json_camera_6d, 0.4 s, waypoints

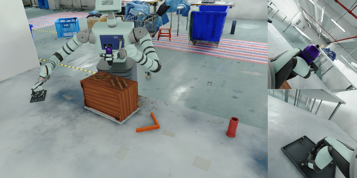R -690 58 1483, 19 96 19, -89 25 -38, 3, tips 15 28 90, 15 51 91, 6 36 62. L -184 -184 1130, -99 5 -13, -14 -51 85, 0, tips 11 -37 96, 17 -27 98, 5 -37 69. Base. Camera 750, -4 -87 -49
{"right": {"position": [-0.690, 0.058, 1.483], "rotation": [0.412, 0.098, -0.906, -0.891, 0.250, -0.378], "gripper": 0.003, "thumb": [0.015, 0.028, 0.090], "index": [0.015, 0.051, 0.091], "middle": [0.006, 0.036, 0.062]}, "left": {"position": [-0.184, -0.184, 1.130], "rotation": [0.024, -0.861, -0.509, -0.141, -0.507, 0.850], "gripper": 0.000, "thumb": [0.011, -0.037, 0.096], "index": [0.017, -0.027, 0.098], "middle": [0.005, -0.037, 0.069]}, "base": [0.000, 0.000, 0.000]}

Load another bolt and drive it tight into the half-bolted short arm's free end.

{"right": {"position": [-0.689, 0.061, 1.485], "rotation": [0.412, 0.098, -0.906, -0.890, 0.256, -0.377], "gripper": 0.000, "thumb": [0.015, 0.039, 0.086], "index": [0.016, 0.043, 0.088], "middle": [0.006, 0.036, 0.058]}, "left": {"position": [-0.185, -0.184, 1.129], "rotation": [0.019, -0.860, -0.510, -0.141, -0.507, 0.850], "gripper": 0.000, "thumb": [0.025, -0.052, 0.090], "index": [0.021, -0.008, 0.082], "middle": [0.005, -0.036, 0.062]}, "base": [0.000, 0.000, 0.000]}
